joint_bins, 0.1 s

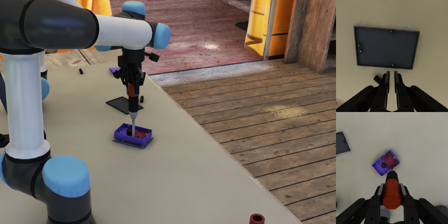R joints 35 3 103 106 90 29, 391 -21 240, 0 0 -100, 11 -99 0, 32. L joints -7 9 127 137 90 18, 511 338 56, 0 0 -100, -42 91 0, 10. Camera -117 -1371 876, 39 80 -45, 91 -41 4

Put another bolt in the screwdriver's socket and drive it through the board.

128 128 129 129 128 128 68 128 128 128 128 128 128 30
